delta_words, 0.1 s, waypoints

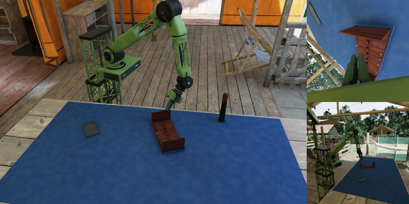R 60 970 1332, -53 77 -35, 69 63 34, 6. Base. Camera 1097, -2 56 83, 100 3 0

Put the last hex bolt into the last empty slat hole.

R right 12 down 15 near 3 tipnear 9 cw 23 tipright 12 close 6 B500500500
